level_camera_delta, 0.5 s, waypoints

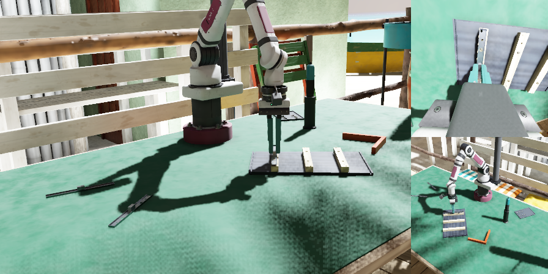R 172 350 1131, 0 100 -1, 99 0 -16, 7. Camera 396, -1 26 96, 100 5 0

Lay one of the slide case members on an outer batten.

R502503501500500500494
